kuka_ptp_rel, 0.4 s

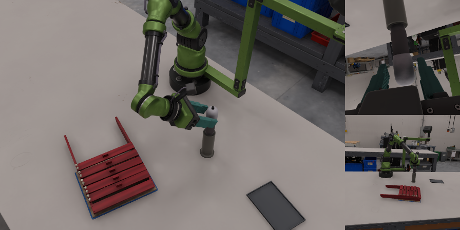R joints -16 33 20 94 -3 112 9, 220 292 185, -79 29 -54, -34 -94 0, 51. Camera 744 731 910, -45 -51 -73, -75 67 0

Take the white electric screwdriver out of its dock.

PTP_REL {A1 -1.53, A2 -0.40, A3 -0.22, A4 3.62, A5 3.41, A6 -4.75, A7 1.14}
GRIP(46.6)
